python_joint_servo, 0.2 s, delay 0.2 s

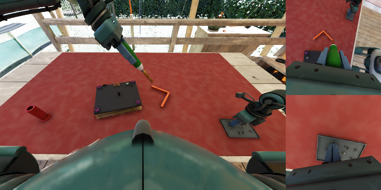R joints 106 96 -128 112 -100 71 -5, 311 -470 15, 0 0 -100, 39 -92 0, 2. L joints 117 41 -97 104 -51 64 -25, 422 38 320, 0 -58 -82, -100 -7 5, 35. Torso joints 327. Base. Head 0 50. Camera 106 0 490, 64 0 -77, 0 -100 0
right.servo_j([1.851, 1.674, -2.227, 1.950, -1.746, 1.236, -0.085])
right.gripper.move(0.002)
left.servo_j([2.048, 0.709, -1.696, 1.820, -0.887, 1.122, -0.430])
left.gripper.move(0.035)
torso.move(0.327)
base.move(0.000, 0.000, 0.000)
head.move(0.000, 0.872)

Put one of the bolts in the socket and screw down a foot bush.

right.servo_j([1.868, 1.692, -2.179, 1.978, -1.718, 1.290, -0.116])
right.gripper.move(0.000)
left.servo_j([2.025, 0.687, -1.709, 1.838, -0.917, 1.076, -0.410])
left.gripper.move(0.001)
head.move(0.000, 0.871)
